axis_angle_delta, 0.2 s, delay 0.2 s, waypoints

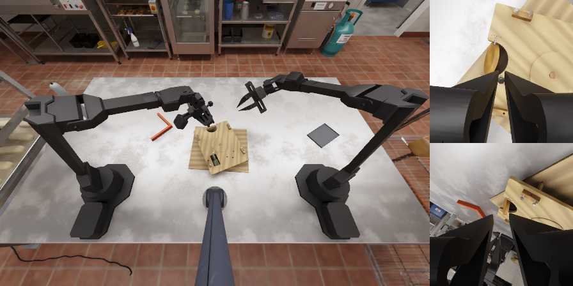R 403 -120 894, -8 74 -67, -72 -51 -48, 16. L 328 31 884, 18 -29 -94, -83 -55 1, 6. Head 0 60. Camera -93 0 1412, 50 0 -87, 0 -100 0

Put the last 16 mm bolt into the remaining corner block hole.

right position: -1.0 -1.4 -0.4; rotation: -0.34 -0.61 0.71 15.1; gripper: 3.0
left position: -4.0 4.3 -2.7; rotation: 0.87 0.48 -0.14 8.7; gripper: 0.0
head: -0.2 0.0
